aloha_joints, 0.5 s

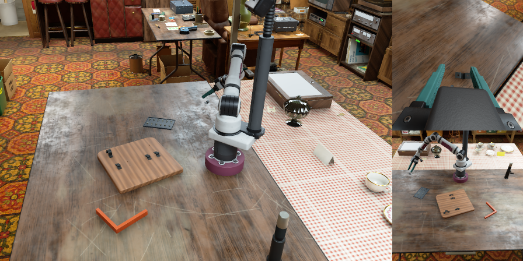R joints 159 59 79 53 54 -130, -451 -343 63, 0 -72 -70, -100 6 -6, 53. Camera 1142 506 932, -74 -42 -52, -51 86 3
[2.780, 1.023, 1.386, 0.933, 0.942, -2.269, 0.66]

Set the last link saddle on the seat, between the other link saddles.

[2.803, 1.086, 1.333, 0.936, 0.917, -2.338, 0.66]
